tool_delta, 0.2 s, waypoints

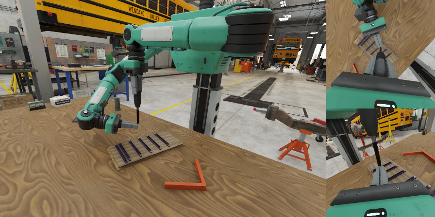R -115 300 607, 98 16 13, 13 0 -99, 1. L -105 134 609, 0 100 0, 35 0 94, 30. Base. Camera 1155, 1 33 94, 100 -4 0

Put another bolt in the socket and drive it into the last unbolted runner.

R500500500500500500499 L499500500501500511490 B500500500
